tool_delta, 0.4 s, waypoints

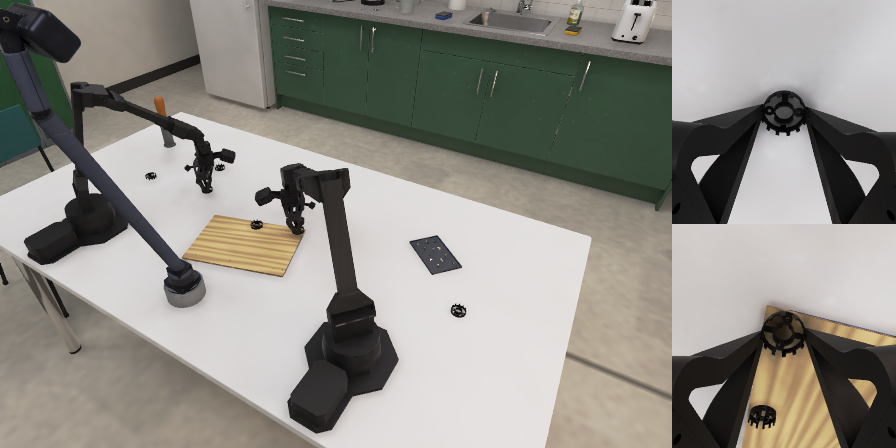R -119 847 1065, -1 100 0, 5 0 -100, 37. L -452 861 1309, 0 100 0, -16 0 99, 37. Camera 1633, 0 62 79, 100 0 0

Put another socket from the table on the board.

R499501505500500500496 L500500500500500500496
